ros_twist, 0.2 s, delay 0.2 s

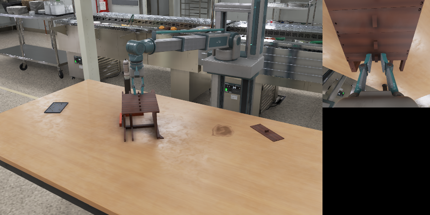R 910 -121 172, 0 1 -100, 64 -77 -1, 24. Base. Camera 2147 845 763, -76 -51 -40, -55 84 -3

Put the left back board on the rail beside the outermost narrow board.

twist: {linear: {x: -0.001, y: 0.000, z: 0.003}, angular: {x: 0.00, y: 0.00, z: 0.00}}
gripper: {position: 0.026}
cmd_vel: {linear: {x: 0.000, y: 0.000}, angular: {z: 0.00}}
